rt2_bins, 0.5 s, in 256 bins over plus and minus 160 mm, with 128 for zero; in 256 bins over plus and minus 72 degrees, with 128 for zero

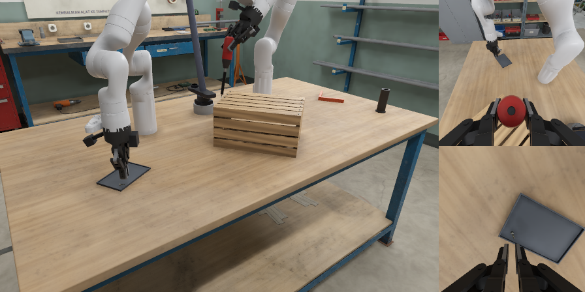R 423 -552 58, 0 0 -100, -84 55 0, 11. L 311 -81 365, -4 -72 -69, -100 6 -1, 37. Camera 1245 -787 534, -73 52 -44, 58 82 0

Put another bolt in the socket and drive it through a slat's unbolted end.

0 128 128 128 128 128 128 222 129 127 118 128 128 128 174
